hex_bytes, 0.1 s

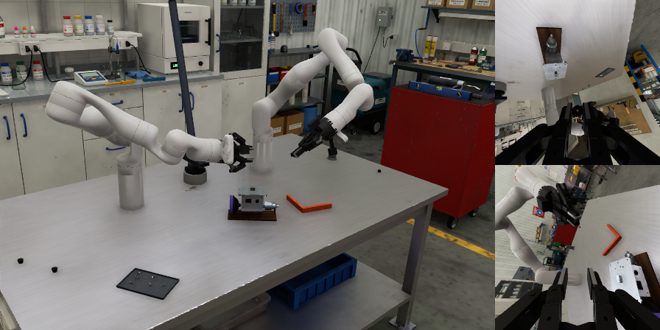R 19 535 1485, 70 28 66, 4 90 -42, 30. L 203 541 1550, -74 58 -34, 23 -26 -94, 16. Camera 804, 1 36 93, 100 -4 0

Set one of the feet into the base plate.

83F7F885A83F811824A5875B8398CA7C87BD831FFF
